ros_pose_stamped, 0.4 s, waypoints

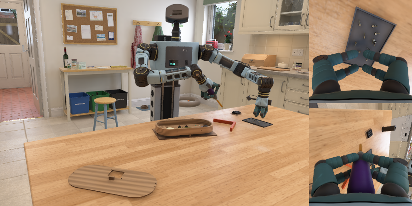R 377 127 915, -13 70 -71, 5 71 70, 6, tips 19 -11 109, 19 11 108, -19 13 108, -19 -13 108. L 532 360 795, -2 0 -100, -56 83 1, 8, tips 19 12 109, 19 -12 109, -19 -12 109, -19 12 109. Base. Camera 1621 -702 1228, -91 32 -25, 33 94 2
right_pose: {position: {x: 0.3766, y: 0.1266, z: 0.9153}, orientation: {x: 0.001, y: -0.924, z: -0.378, w: 0.068}}
right_gripper: {position: 0.0058}
right_thumb: {thumb_x: 0.0186, thumb_y: -0.0110, thumb_z: 0.1085}
right_index: {index_x: 0.0186, index_y: 0.0110, index_z: 0.1083}
right_middle: {middle_x: -0.0186, middle_y: 0.0135, middle_z: 0.1082}
right_ring: {ring_x: -0.0186, ring_y: -0.0134, ring_z: 0.1081}
left_pose: {position: {x: 0.5317, y: 0.3602, z: 0.7947}, orientation: {x: 0.294, y: -0.956, z: -0.001, w: 0.012}}
left_gripper: {position: 0.0078}
left_thumb: {thumb_x: 0.0186, thumb_y: 0.0121, thumb_z: 0.1087}
left_index: {index_x: 0.0186, index_y: -0.0119, index_z: 0.1090}
left_middle: {middle_x: -0.0186, middle_y: -0.0117, middle_z: 0.1093}
left_ring: {ring_x: -0.0186, ring_y: 0.0116, ring_z: 0.1089}
base: {forward: 0.0000, left: 0.0000, turn_left: 0.000}

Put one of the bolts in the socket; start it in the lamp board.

right_pose: {position: {x: 0.3763, y: 0.1265, z: 0.9161}, orientation: {x: 0.002, y: -0.924, z: -0.377, w: 0.068}}
right_gripper: {position: 0.0000}
right_thumb: {thumb_x: 0.0185, thumb_y: -0.0011, thumb_z: 0.1015}
right_index: {index_x: 0.0186, index_y: -0.0021, index_z: 0.0963}
right_middle: {middle_x: -0.0186, middle_y: -0.0035, middle_z: 0.0932}
right_ring: {ring_x: -0.0186, ring_y: 0.0026, ring_z: 0.0951}
left_pose: {position: {x: 0.5418, y: 0.3409, z: 0.7789}, orientation: {x: 0.080, y: -0.997, z: 0.001, w: 0.012}}
left_gripper: {position: 0.0079}
left_thumb: {thumb_x: 0.0186, thumb_y: 0.0114, thumb_z: 0.1089}
left_index: {index_x: 0.0186, index_y: -0.0120, index_z: 0.1090}
left_middle: {middle_x: -0.0186, middle_y: -0.0118, middle_z: 0.1092}
left_ring: {ring_x: -0.0186, ring_y: 0.0115, ring_z: 0.1090}
base: {forward: -0.0001, left: 0.0001, turn_left: 0.000}
